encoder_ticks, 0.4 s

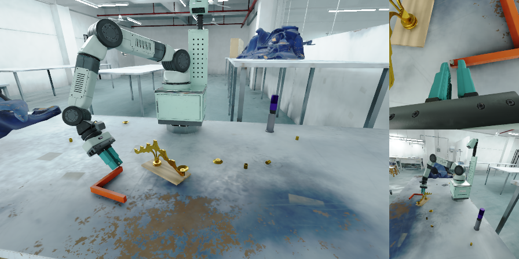R joints 35 69 7 87 44 49 34, 481 -152 29, 14 64 -76, 97 -22 -1, 15. Camera 1032 231 401, -92 -14 -36, -15 99 0
2448,2833,2125,3039,2552,2604,2435,15

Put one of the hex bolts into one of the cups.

2376,2778,2078,3091,2536,2521,2488,15
